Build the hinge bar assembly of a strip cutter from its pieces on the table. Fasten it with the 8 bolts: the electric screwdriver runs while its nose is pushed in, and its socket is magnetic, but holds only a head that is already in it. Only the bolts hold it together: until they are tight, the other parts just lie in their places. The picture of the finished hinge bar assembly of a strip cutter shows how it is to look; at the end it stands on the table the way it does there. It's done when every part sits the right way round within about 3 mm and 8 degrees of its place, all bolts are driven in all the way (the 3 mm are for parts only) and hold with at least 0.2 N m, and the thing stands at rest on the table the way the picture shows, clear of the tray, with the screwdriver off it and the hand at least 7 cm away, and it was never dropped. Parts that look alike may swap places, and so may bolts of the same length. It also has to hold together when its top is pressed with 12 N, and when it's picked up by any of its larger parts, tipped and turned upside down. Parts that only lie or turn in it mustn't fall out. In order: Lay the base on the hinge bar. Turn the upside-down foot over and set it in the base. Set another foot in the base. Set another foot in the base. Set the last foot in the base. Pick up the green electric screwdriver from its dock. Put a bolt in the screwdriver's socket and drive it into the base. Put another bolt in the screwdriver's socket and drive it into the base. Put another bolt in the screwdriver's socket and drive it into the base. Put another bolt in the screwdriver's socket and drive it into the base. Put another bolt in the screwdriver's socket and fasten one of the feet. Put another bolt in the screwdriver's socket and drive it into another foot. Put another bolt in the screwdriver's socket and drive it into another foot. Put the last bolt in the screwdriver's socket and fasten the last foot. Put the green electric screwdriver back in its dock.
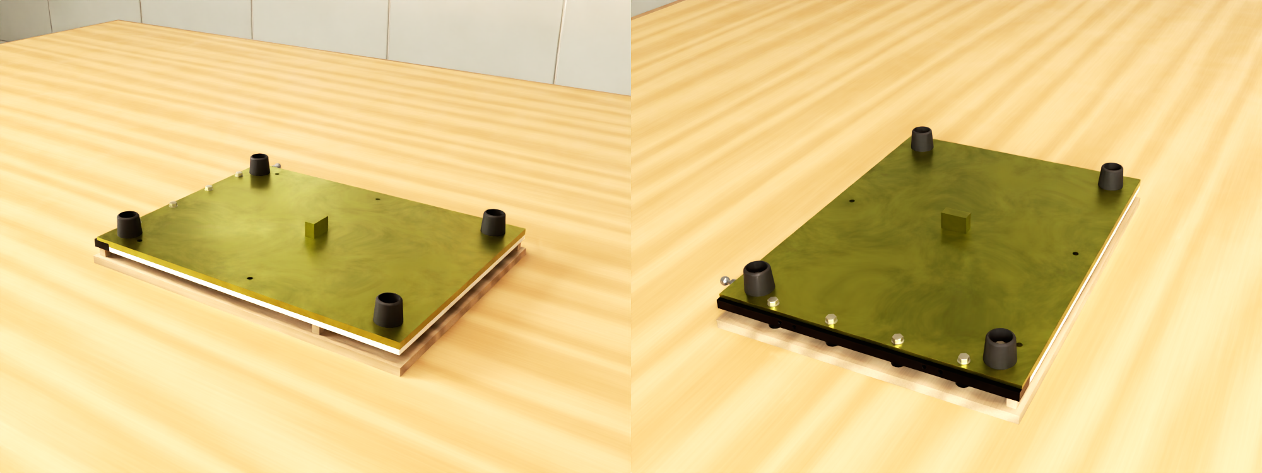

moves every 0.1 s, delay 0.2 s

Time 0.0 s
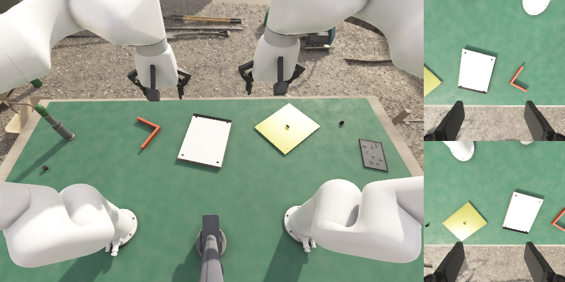C557 R538606362501600500400501498089e605561282 L463613364500600499400500498089e401559279

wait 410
R500501501500501500460 L499501500500499500460
R502504502500504500460 L493503500500496500460
R506509505500509500460 L486506499500492500460
R511515508500515500460 L476509497500485500500
R516521511500521500460 L468514495500479500460
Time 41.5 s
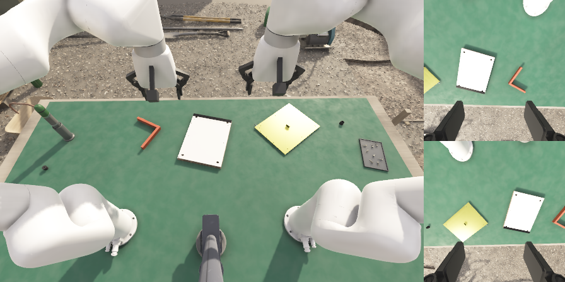C557 R539608364501600500400501505080e605561282 L460614364500600499400500492084e399559277

R520527514500527500460 L459518494500474500460
R522530516500530500465 L455521493500471500465
R524533518500532500500 L451522493500468500500
R523531518501532500500 L453521494500469500500
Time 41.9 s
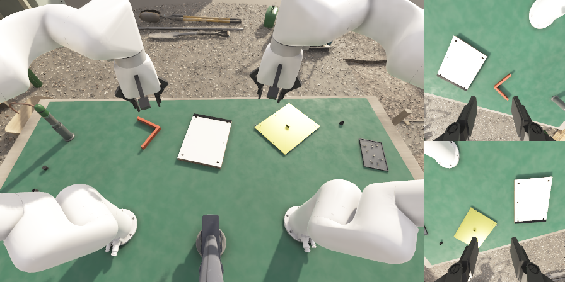C557 R547619369501600499409501542043e603561279 L443622361500600499411500455047e394563267

R523531517501532500500 L452520494500469500500
R522530516501531500500 L454520493500470500500
R525531516500533500500 L451521491500469501500
R525530517501533500500 L449520490500469501500
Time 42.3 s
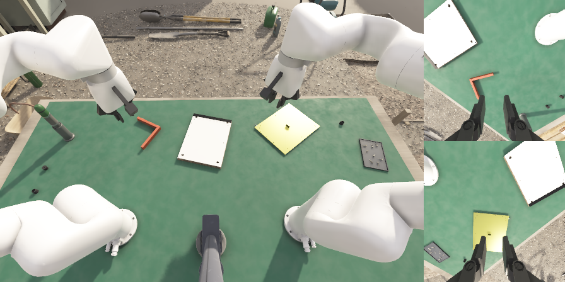C557 R557632377501600499439501579026e599560279 L423631358501600499441500420030e393567256

R523530519501531500500 L452519494500469500500
R524532519501532500500 L452520496500468500500
R524530517501532500500 L453521495500470501500
R525530516501533500500 L449521494500469501500
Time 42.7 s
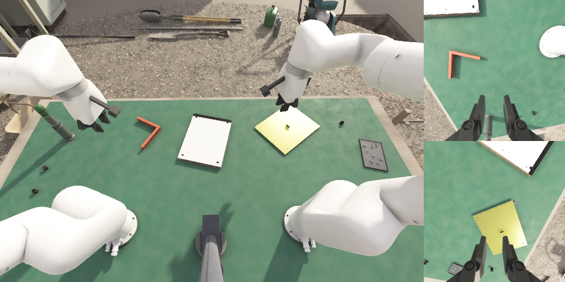C557 R567645385501600499483501599026e593558284 L402639355502600499484499401030e399569249

R523530515500532500500 L452522493500469501500
R522530517501531500500 L454521494501469501500
R521532517501531500500 L453523494500469501500
R521532516501531500500 L453523494500470501500
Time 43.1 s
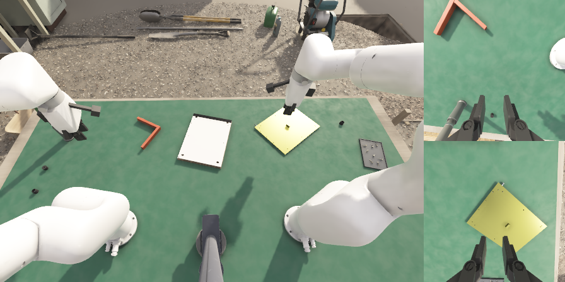C557 R578659392500600499532501595026e586557294 L380649352502600500532499405030e406567251

R521532515501530500500 L451523493501469501500
R519530513501526500500 L451523493501469501500
R515527509501519499500 L452521492500470501500
R510525507500513499500 L451521491500469500500
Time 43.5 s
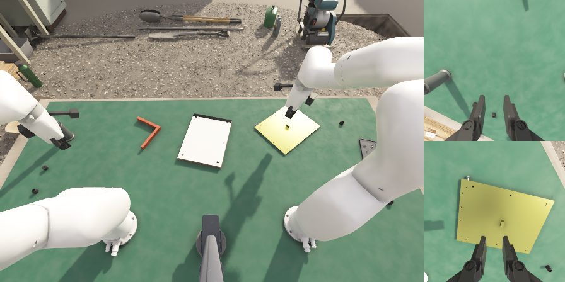C557 R587672398499600499569501572026e579559306 L360659349501600500571499429030e409561262

R504518503500507500500 L451519494501469501500
R501511501 L454519496500470501500
R500506501 L455522494500471501500
L461523493501475501500
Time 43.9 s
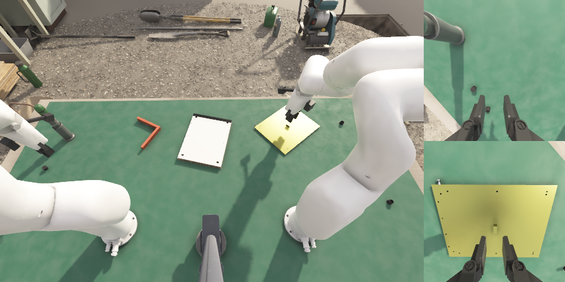C557 R589680400500600499578501562026e576561313 L339668346502600500595498469030e407558281

L470522495501481501500
L479520500500487501500
L489516501500494501500
L496512501
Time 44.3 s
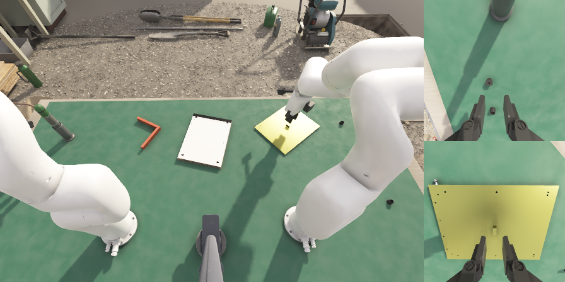C557 R589681400500600499578501562026e576561314 L326677343501600500600499499030e404560301

L499507500
hold
hold
hold
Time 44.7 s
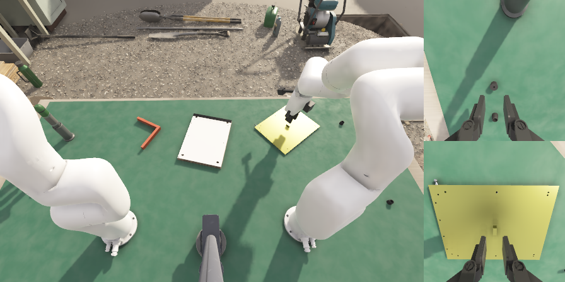C557 R589681400500600499578501563026e576561313 L324681343501600501600499501030e403561305

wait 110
R500501500 L500502500
R501504500 L499505500
R501508500 L500510500
R501513500 L500514501
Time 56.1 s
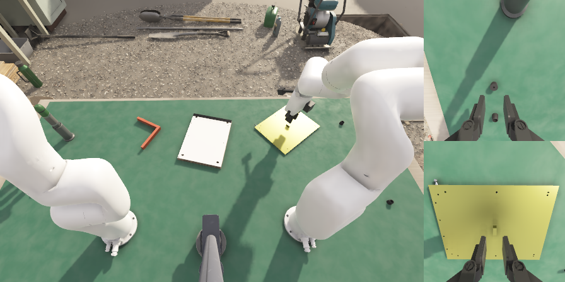C557 R589681400500600499578501563026e575561314 L325681344501600501600499500030e403561306

R501516500 L501518501
R501518498500501500500e491505511 L501519500
R501516499 L500517500
R500514498 L500513500
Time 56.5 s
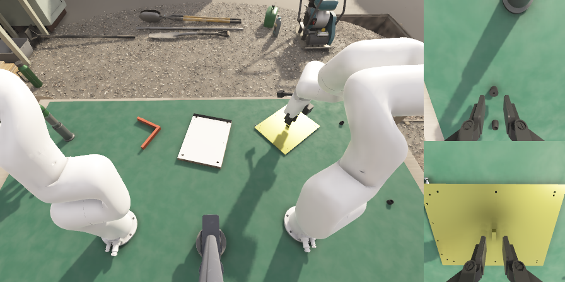C557 R590687400500600499578501562026e573564318 L324688344501600500600499500030e401564313

R500509499 L500508500
R499506499 L501506499
R500503501
hold
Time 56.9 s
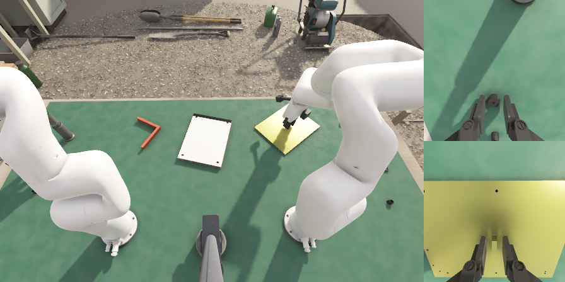C557 R590692399500600499579501562026e571565321 L325693344501600500600499500030e400565316

hold
R500499500501500500474 L500500500500500500470
hold
hold
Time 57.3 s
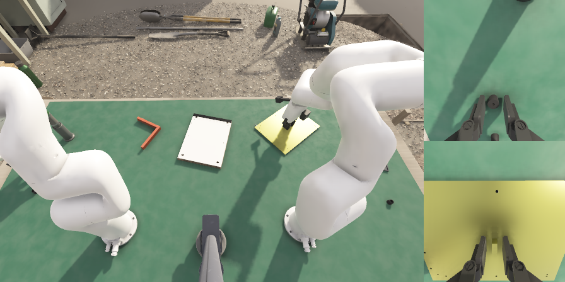C557 R590693399500600499579501562026e571565321 L325693344500600501600500500030e400565316

hold
hold
hold
hold
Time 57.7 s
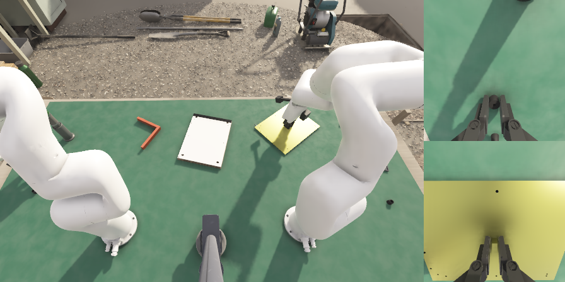C557 R590693399500600500579500562008e571565321 L325693344500600501600500501017e400565316

hold
hold
hold
hold
